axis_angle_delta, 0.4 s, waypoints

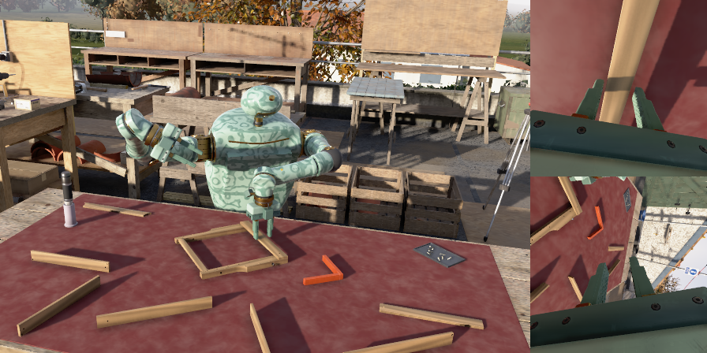R 645 -331 376, 22 85 -48, -13 51 85, 32. L 526 -77 40, 0 0 -100, -19 98 0, 43. Base. Camera 2070 -547 826, -90 28 -33, 28 96 3

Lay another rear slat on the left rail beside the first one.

right position: 0.0 0.0 0.0; rotation: 0.57 -0.76 -0.32 0.2
left position: 0.1 0.0 4.0
